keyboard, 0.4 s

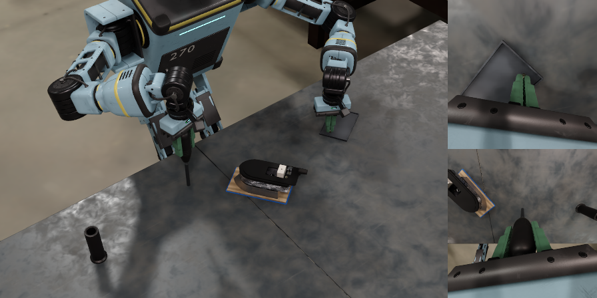R -150 1122 1192, 0 100 0, -66 0 -75, 35. L 298 1388 1549, 0 100 0, -100 0 -9, 2. Base. Camera 2164, -3 69 72, 100 4 0

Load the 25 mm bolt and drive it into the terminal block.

R> x35 L> d1 r22 x2
